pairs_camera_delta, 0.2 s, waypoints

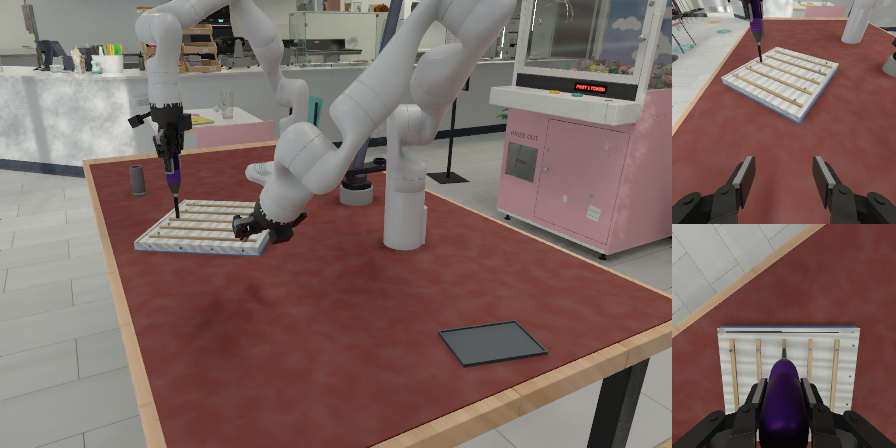R -408 -154 1252, -1 93 35, 10 -35 93, 35. L -146 14 981, -36 35 86, 88 -17 44, 60. Camera 489, 0 -93 -36

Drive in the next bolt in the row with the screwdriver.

R: position x=+1 y=-2 z=+0 rotation rx=+0.0 ry=+0.0 rz=+0.1 grip=-35
